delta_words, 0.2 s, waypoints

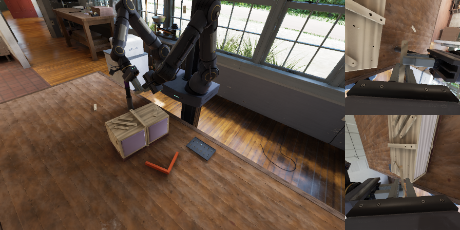R -164 468 752, 54 71 -45, -54 71 46, 17. L -136 466 761, -54 70 46, -54 -71 45, 15. Base. Camera 725, 3 65 76, 100 -5 0

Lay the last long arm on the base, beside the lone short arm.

R right 0 tipaway 0 open 17 L right 0 tipaway 0 close 15 B500500500
